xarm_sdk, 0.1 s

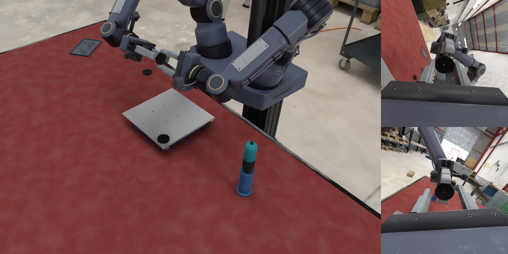R 501 86 286, -17 99 1, 84 14 52, 58. L 499 106 286, 18 -98 0, -35 -6 93, 40. Base. Camera 1029 912 872, -46 -58 -67, -79 62 0
right.set_servo_cartesian([501.1, 85.9, 286.1, 89.0, -58.7, -169.2])
right.set_gripper_position(446)
left.set_servo_cartesian([498.5, 105.9, 285.6, 90.0, -20.9, 10.4])
left.set_gripper_position(307)
base.move(0.0, 0.0, 0.0)

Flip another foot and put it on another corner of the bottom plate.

right.set_servo_cartesian([501.6, 85.7, 286.3, 89.1, -58.7, -169.3])
right.set_gripper_position(137)
left.set_servo_cartesian([498.4, 105.7, 285.7, 90.0, -20.9, 10.4])
left.set_gripper_position(231)
base.move(0.0, -0.1, 0.0)
